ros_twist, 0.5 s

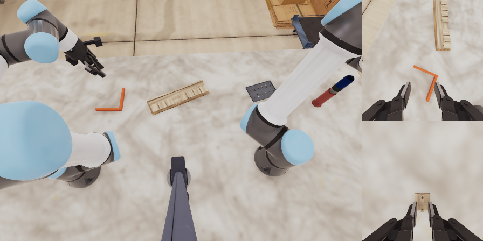R 523 -751 36, 1 -1 -100, 85 52 0, 22. L 440 311 212, 0 -35 -94, -93 -34 12, 48. Camera -101 -2 841, 41 -2 -91, -6 -100 0

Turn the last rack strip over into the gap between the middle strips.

right_twist: {linear: {x: -0.001, y: 0.001, z: -0.007}, angular: {x: 0.00, y: 0.00, z: 0.00}}
right_gripper: {position: 0.022}
left_twist: {linear: {x: -0.001, y: 0.000, z: 0.000}, angular: {x: -0.02, y: -0.01, z: 0.00}}
left_gripper: {position: 0.048}
